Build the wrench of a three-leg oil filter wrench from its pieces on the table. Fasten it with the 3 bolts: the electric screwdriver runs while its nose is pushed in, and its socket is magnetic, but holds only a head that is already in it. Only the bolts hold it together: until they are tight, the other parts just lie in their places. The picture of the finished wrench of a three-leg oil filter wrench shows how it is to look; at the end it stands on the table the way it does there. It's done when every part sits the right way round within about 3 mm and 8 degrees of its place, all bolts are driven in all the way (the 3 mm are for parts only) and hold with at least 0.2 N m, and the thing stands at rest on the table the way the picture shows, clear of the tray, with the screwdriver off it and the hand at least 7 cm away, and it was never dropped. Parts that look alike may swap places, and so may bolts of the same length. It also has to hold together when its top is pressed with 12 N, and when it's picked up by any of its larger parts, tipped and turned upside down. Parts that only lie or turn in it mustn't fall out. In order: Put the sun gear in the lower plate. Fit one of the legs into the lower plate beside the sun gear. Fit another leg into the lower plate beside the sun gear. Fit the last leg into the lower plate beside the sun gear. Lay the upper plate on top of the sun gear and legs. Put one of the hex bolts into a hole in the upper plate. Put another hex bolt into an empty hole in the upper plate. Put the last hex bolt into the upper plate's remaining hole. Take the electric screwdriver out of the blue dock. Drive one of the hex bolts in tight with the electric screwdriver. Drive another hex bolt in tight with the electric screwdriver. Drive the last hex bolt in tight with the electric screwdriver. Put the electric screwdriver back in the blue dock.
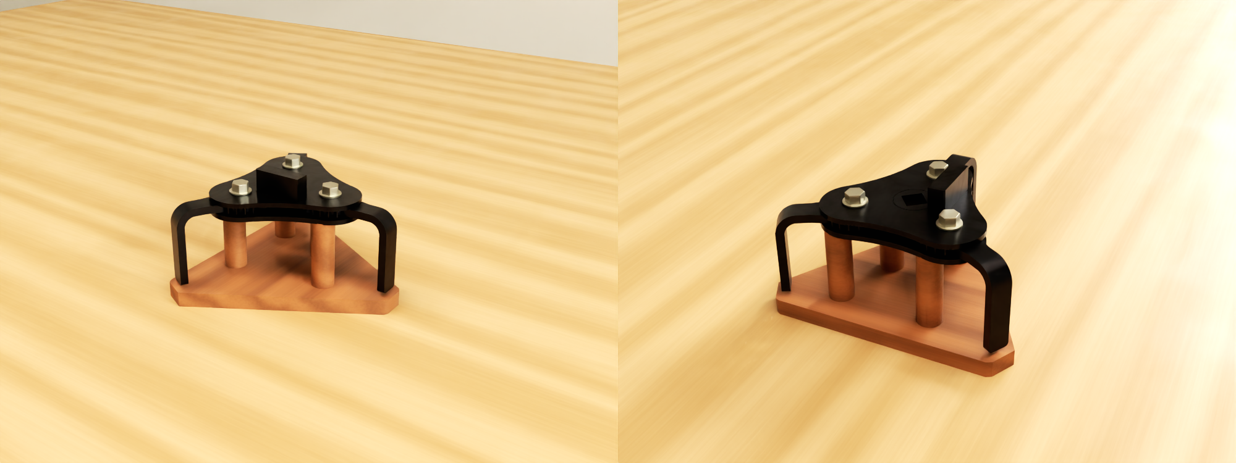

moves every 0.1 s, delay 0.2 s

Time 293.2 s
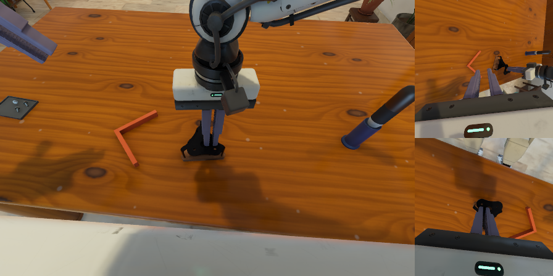C557 R501592307495600496400495495007e569497290 L427551324552585507585448499022e367514252 E504557

R499508513
R499508507
R499508505
R499507504
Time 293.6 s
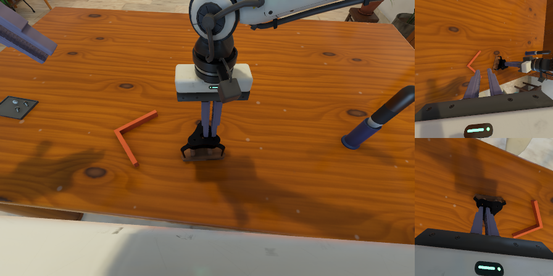C557 R500596314496600496400495495007e567501292 L427551324552585507585448499022e367514252 E504557

R500506503
R500504501
R500503500
R500503500
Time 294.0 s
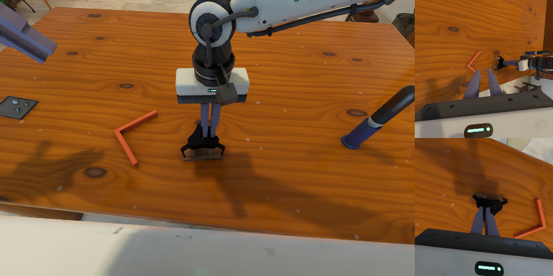C557 R500599316495600497400495495007e567503293 L427551324552585507585448499022e367514252 E504557

hold
hold
hold
hold
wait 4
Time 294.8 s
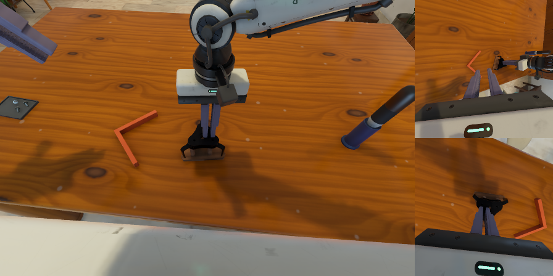C556 R500599316495600496400495495007e567503293 L427551324552585507585448499022e367515252 E504557

hold
R499503499
R498502499
R498502498
R498502498
R497502497
hold
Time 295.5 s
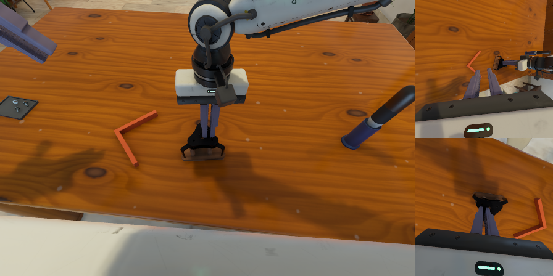C556 R500599316495600497400495495007e566503293 L427551324552585507585448499022e367514252 E504557

R498502499501500500500
R499501500502500499500
R499501500502500498500
R499501500501500498500
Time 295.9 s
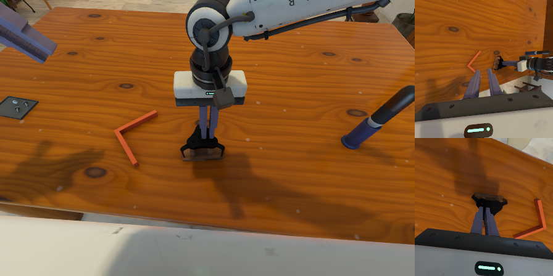C556 R499600315497600498400497495007e565502293 L427551324552585507585448499022e367514252 E504557

R499501500501500498500
R500501500
hold
R500501501
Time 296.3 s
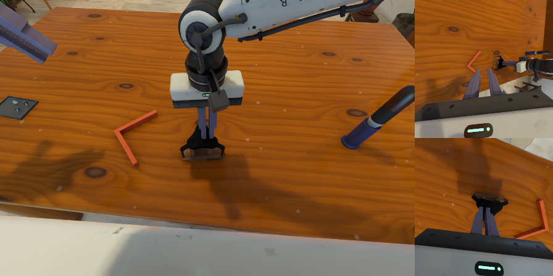C556 R499600315500600500400500494007e563501292 L427551324552585507585448499022e367514252 E504557

hold
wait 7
R500501501501500500514
R500501500500500500512
hold
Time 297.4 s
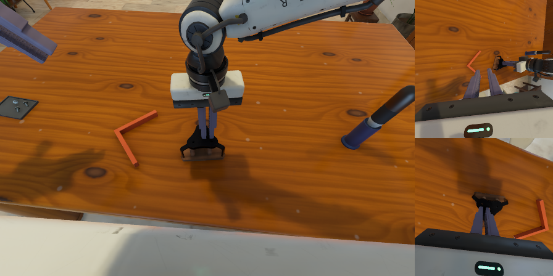C556 R499600315499600500400499494007e563501292 L427551324552585507585448499022e367514252 E504557

hold
R500500500
hold
hold
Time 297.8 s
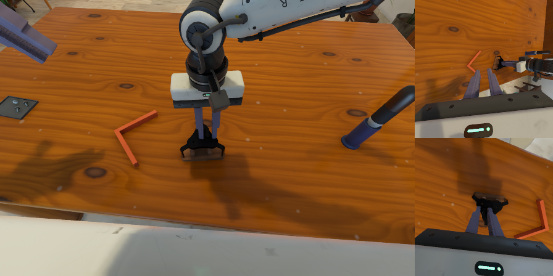C556 R499600315499600499400499494019e563501293 L427551324552585507585448499022e367514252 E504557

R500496500
R500489500500500500506
R500481500
R500476501
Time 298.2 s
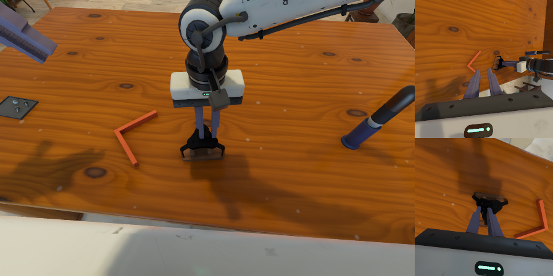C557 R499598315499600499400499494019e564500292 L427551324552585507585448499022e367514252 E504557

R499477500
R499482500
R500489500
hold
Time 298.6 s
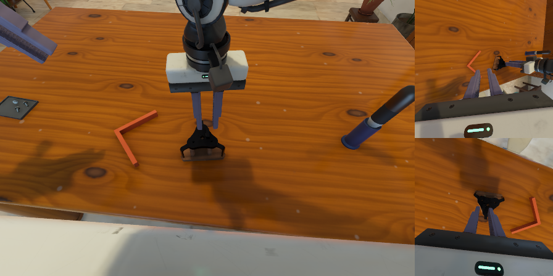C556 R499588315499600499400499494025e565496290 L427551324552585507585448499022e367514252 E504557

hold
hold
hold
hold
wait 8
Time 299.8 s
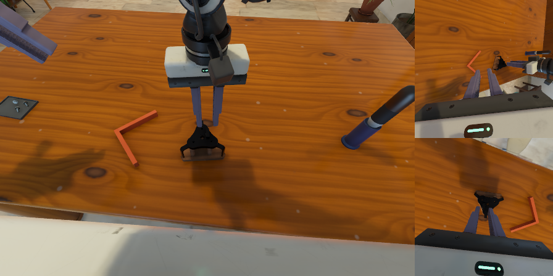C557 R499587315499600499400499494025e565496290 L427551324552585507585448499022e367514252 E504557

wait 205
B505500500
B519500500
B534500500
B543500500
B541500500
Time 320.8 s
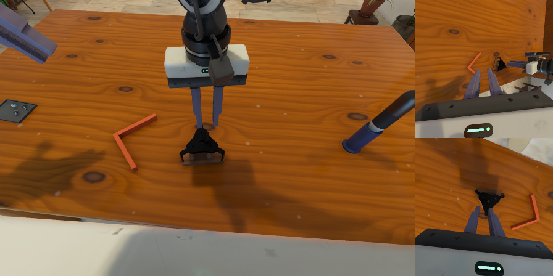C556 R499587315499600500400499494025e565496290 L427551324552585507585448499022e367515252 E504557

B531500500
B514500500
hold
hold
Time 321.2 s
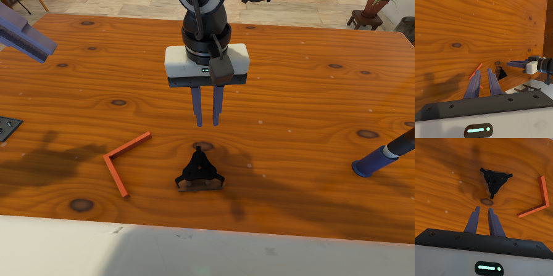C557 R499587315499600499400499495025e565496289 L427552323552585506585448499022e367514252 E504557

hold
hold
R500500500
hold
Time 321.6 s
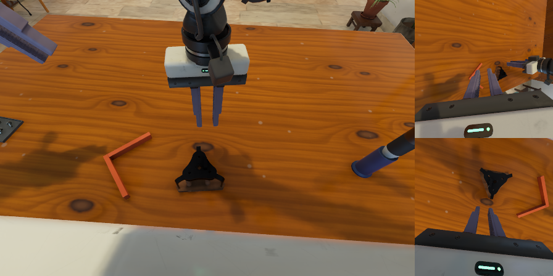C557 R499587315499600499400499495025e565496290 L427552324552585507585448499022e367514252 E504557

hold
hold
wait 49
L497502500
L488508498
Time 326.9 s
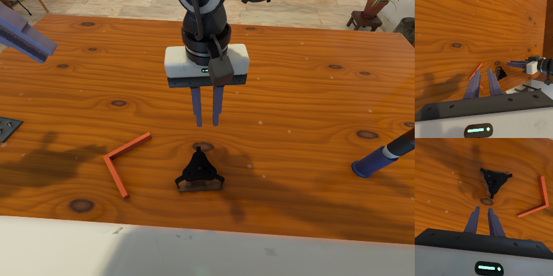C557 R499587315499600499400499495025e565496290 L427551324552585507585448499022e367514252 E504557

L477515497498499501500
L466521495496497502500
L460525494495496504500
L456525492494495505500
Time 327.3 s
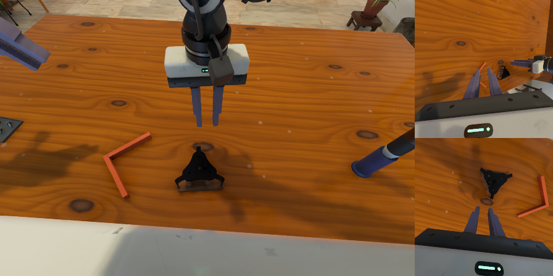C557 R499587315499600499400499494025e565496290 L418557322551586505586449502022e365519249 E504557

L455525491492494507507
L455525492491493508500
L455526492490493509500
L453526492489492510500
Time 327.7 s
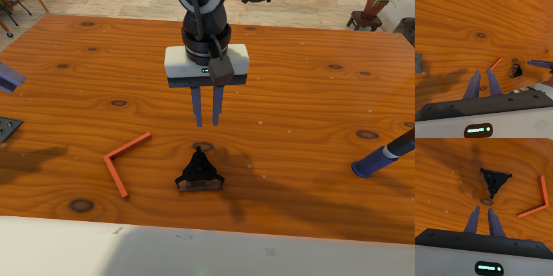C556 R499587315499600499400499495025e565496290 L398568318543590500589458516022e364523247 E504557

L453527492490491510500
L453527493490490511500
L454528494490490512500
L455529496491490512500
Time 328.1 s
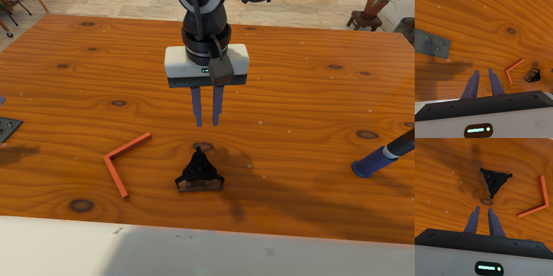C556 R499587315499600499400499495025e565496290 L377580314530595490591475534029e364524248 E504557

L458531498492490512500
L462533501493491511500
L469531505495494509500e507505520
L480524507498497505500
